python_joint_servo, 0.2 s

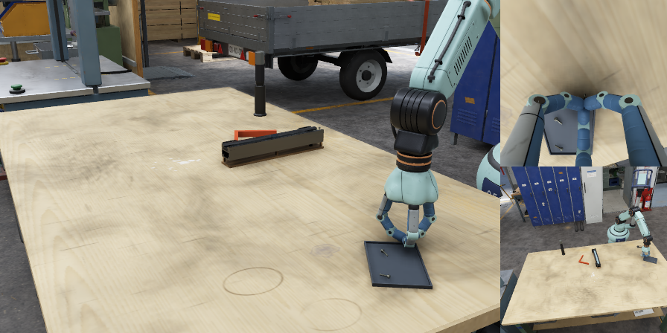R joints -16 35 90 -4 45 -98, 504 156 8, 0 1 -100, -45 89 0, 1, tips 0 -8 132, 8 5 132, -7 4 132. Torso joints 155. Base. Camera 1168 827 489, -42 -84 -34, -89 45 -1
arm.servo_j([-0.285, 0.604, 1.564, -0.074, 0.788, -1.707])
arm.gripper.move(0.001)
arm.move_thumb(0.000, -0.008, 0.132)
arm.move_index(0.008, 0.005, 0.132)
arm.move_middle(-0.007, 0.004, 0.132)
torso.move(0.155)
base.move(0.000, 0.000, 0.000)

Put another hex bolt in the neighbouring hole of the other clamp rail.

arm.servo_j([-0.285, 0.591, 1.565, -0.071, 0.795, -1.705])
arm.gripper.move(0.000)
arm.move_thumb(0.000, -0.006, 0.131)
arm.move_index(0.006, 0.004, 0.131)
arm.move_middle(-0.005, 0.003, 0.131)
